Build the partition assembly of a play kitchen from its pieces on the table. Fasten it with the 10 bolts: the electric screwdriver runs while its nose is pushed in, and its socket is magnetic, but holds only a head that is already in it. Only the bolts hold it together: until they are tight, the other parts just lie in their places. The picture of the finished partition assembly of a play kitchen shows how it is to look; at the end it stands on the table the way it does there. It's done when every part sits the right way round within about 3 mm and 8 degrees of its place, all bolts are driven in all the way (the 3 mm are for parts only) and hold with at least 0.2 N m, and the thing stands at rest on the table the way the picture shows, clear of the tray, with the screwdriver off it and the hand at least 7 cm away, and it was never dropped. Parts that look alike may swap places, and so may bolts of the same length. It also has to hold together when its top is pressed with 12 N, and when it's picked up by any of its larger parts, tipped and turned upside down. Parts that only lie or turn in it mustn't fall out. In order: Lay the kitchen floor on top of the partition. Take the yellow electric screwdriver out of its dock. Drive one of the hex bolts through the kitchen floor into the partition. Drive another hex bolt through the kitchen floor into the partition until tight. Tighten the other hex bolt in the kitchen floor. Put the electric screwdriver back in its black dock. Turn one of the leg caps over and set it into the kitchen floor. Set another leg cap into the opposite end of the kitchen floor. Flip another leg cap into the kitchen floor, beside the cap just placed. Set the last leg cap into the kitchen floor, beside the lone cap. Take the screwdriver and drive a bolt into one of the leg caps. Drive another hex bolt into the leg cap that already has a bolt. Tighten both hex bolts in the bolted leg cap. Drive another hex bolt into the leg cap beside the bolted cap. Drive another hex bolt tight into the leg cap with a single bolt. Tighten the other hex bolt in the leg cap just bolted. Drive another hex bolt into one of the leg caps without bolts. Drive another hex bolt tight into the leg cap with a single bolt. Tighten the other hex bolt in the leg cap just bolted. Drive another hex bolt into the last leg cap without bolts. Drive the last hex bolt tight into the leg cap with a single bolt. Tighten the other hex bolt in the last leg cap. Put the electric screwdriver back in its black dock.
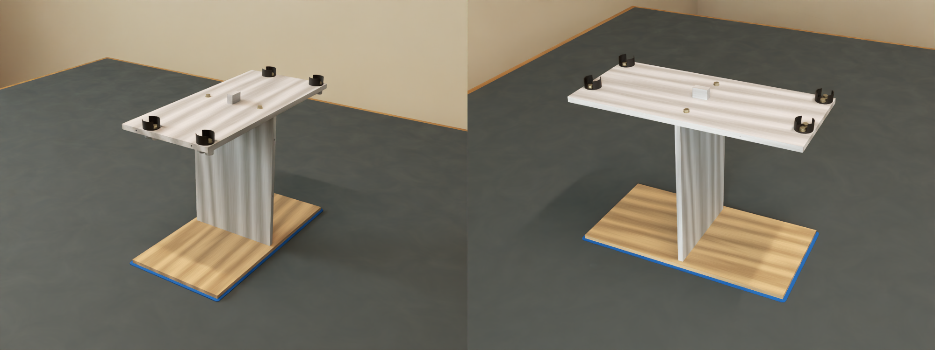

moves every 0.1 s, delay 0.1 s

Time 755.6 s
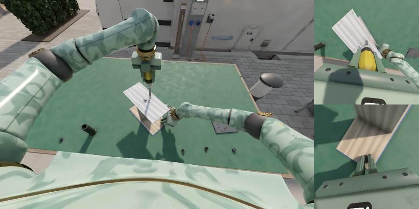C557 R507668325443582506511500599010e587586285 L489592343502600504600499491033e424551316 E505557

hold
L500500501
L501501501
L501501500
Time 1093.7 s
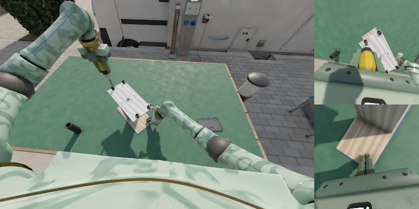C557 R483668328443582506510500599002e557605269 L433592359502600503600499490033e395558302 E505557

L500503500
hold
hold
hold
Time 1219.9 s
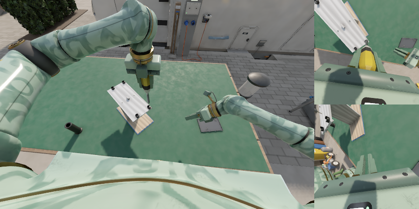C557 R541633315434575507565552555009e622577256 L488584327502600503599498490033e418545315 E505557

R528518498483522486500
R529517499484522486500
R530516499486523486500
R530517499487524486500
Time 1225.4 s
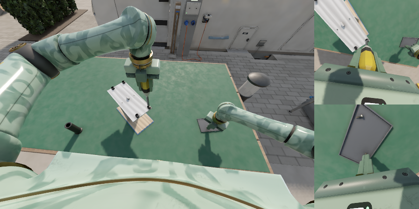C557 R583666312501600499573499431000e619578260 L487587324503600504599498490033e417547315 E505557

R499506500 L500503497
L501502499
R500501500 L501501499
R500500501 L501500499
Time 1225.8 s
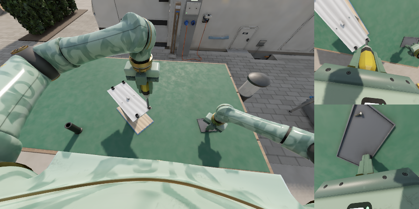C557 R582668312501600499572499431000e618579260 L487589324502600503599498490033e416548314 E505557

R500500502 L501500498
R501500504 L500500498
R502500505 L499499499
R503500506 L498499500
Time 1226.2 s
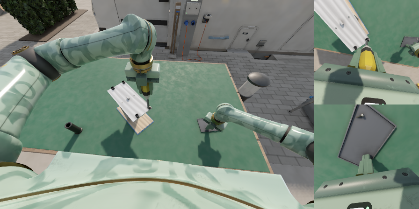C557 R583668314500600499573499431000e618580261 L487589323503600504599498490033e416549314 E505557

R503500506 L499500500
R503499507
R503497505 L501499500
R502495503 L500499500
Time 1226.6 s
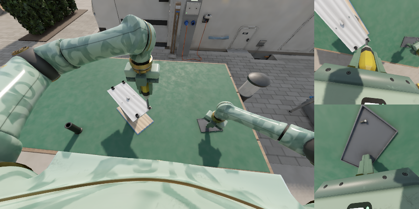C557 R584668316501600499573499431000e617580262 L487590323503600503599498490033e416549314 E505557

R501490501500500500514 L499499499
R502485501500500500510 L499500498
R503483501
R502487501
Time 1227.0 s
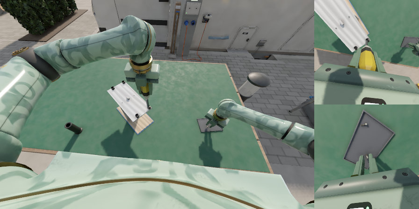C557 R585663317501600499573499431010e618578262 L487590323503600504599498490033e416549314 E505557

R502492500
hold
hold
hold
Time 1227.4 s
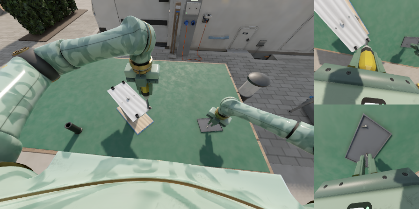C557 R585661317500600499573499431010e620576262 L487590323503600504599498490033e416549314 E505557

hold
hold
hold
hold
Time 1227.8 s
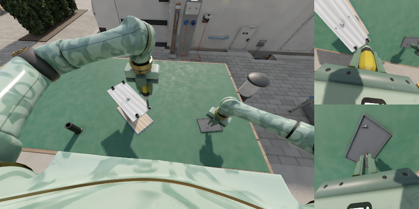C557 R585661317500600499573499431010e620576262 L487590323503600503599498490033e416549314 E505557

hold
hold
hold
hold
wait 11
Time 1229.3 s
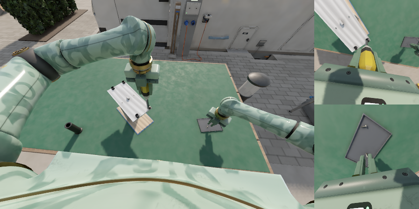C557 R585661317500600499573499431010e620576262 L487590323503600503599498490033e416549314 E505557

hold
hold
hold
hold
R499500499500500500503
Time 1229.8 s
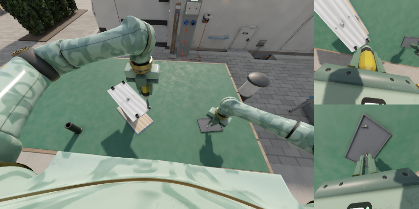C557 R585661317500600499573499431010e620576262 L487590323503600504599498490033e416549314 E505557

R498503498 L500499500
R496506496500501500496
R494511494500503500500 L500500499
R493515493500504500500 L500501499
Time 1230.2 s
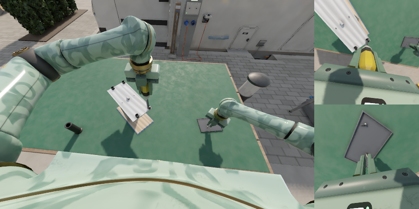C557 R584663316500600498571499430008e619578261 L487590323503600503599498490033e416549314 E505557

R494515494
R496513496501501500500
R498509499 L500499500
R499506500
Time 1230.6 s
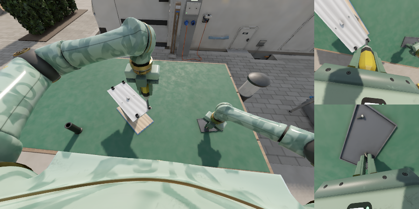C557 R582669314500600499570499428008e617580261 L487591323503600503599498490033e416550314 E505557

R500503500 L499499501
hold
L500500500
L501500498
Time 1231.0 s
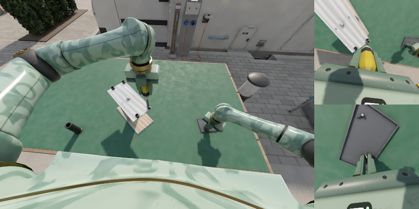C557 R582670314500600499570499428008e617581261 L487591324503600503599498490033e416550314 E505557

hold
L501499499
hold
L500500499
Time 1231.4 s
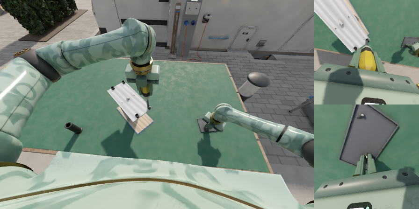C557 R582670314500600499570499428008e617581261 L487591323502600503599498490033e416550314 E505557

hold
L500500500
hold
hold
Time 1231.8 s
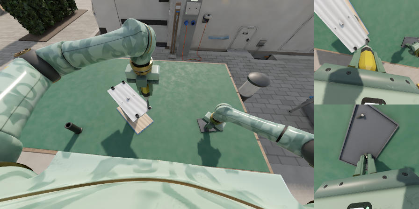C557 R582670314500600499570499428008e617581261 L487591324502600503599498490033e416550314 E505557

hold
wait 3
R500500499500501500503
R500500499500501500503 L500502500
R500500500500500500489 L500503500
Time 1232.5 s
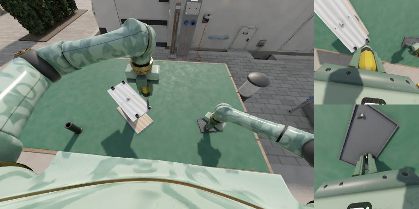C557 R582670314500600499569499428011e617581261 L487591324502600503599498490033e416550314 E505557

L500504500
hold
hold
hold
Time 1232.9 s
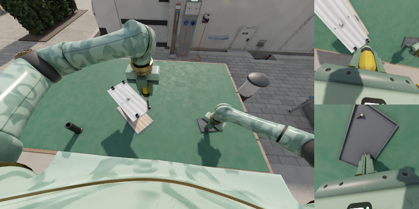C557 R582670314500600499569499428001e617581261 L487592324502600503599498490033e416550314 E505557

hold
L500503500
hold
L499503500
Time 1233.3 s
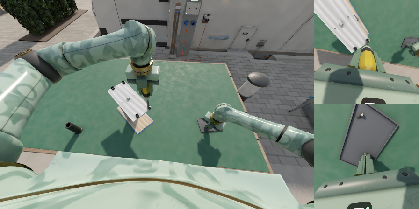C557 R582670314500600499569499428002e617581262 L487592324502600503599498490033e416550314 E505557

hold
L500502500
hold
L500503500
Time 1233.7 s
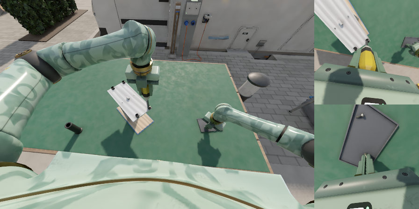C557 R582670314500600499569499428002e617581261 L487592324503600503599498490033e416551314 E505557

hold
hold
hold
hold
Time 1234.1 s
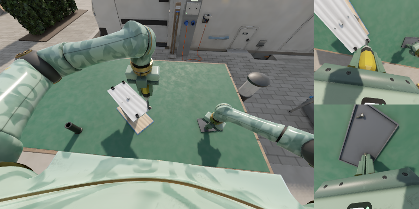C557 R582670314500600499569499428002e617581261 L487592324503600503599498490033e416551314 E505557

Le502506499
L500503499
hold
hold
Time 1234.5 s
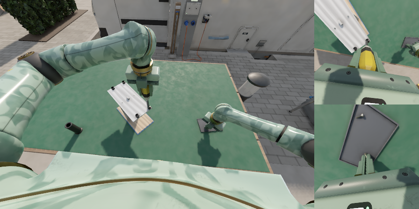C557 R582670314500600499569499428002e616581262 L487593324502600504599498490033e417552314 E505557

hold
hold
hold
hold
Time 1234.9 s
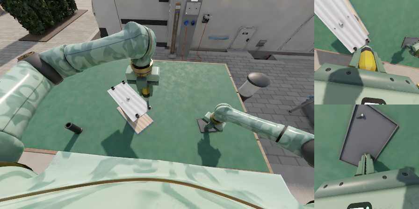C557 R582670314500600499569499428002e616581261 L487593324502600504599498490033e417552314 E505557

hold
hold
hold
hold
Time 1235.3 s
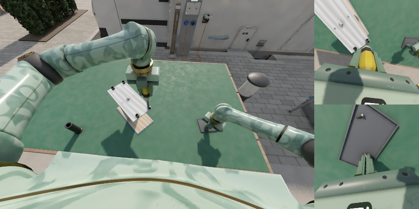C557 R582670314500600499569499428002e616581261 L487593324502600504599498490033e417552314 E505557

hold
hold
hold
hold
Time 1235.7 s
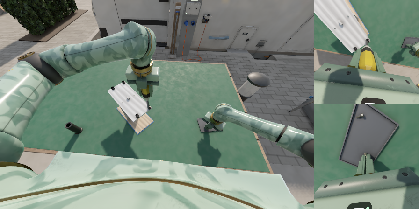C557 R582670314500600499569499428002e616581261 L487593324502600504599498490033e417552314 E505557

hold
hold
hold
hold
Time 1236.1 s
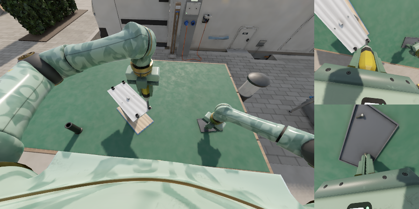C557 R582670314500600499569499428002e616581261 L487593324502600504599498490033e417552314 E505557

hold
R500498500
R499495500
R496490501500497500500
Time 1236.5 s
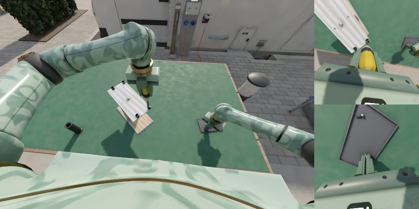C557 R582669314500600499569499428002e617581261 L487593324502600504599498490033e416552314 E505557

R491486501500493501500
R481486502500487503500
R472489503501481505500
R462494504502475507500
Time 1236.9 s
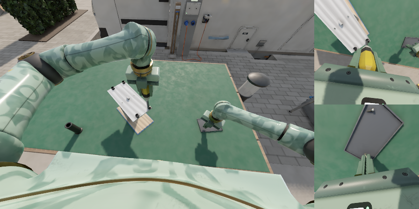C557 R576665315498600500578502438002e617580262 L487593324502600504599498490033e416552314 E505557

R456497505503472508500
R454498505504470508500
R454499504505470508500
R455499504506470508500
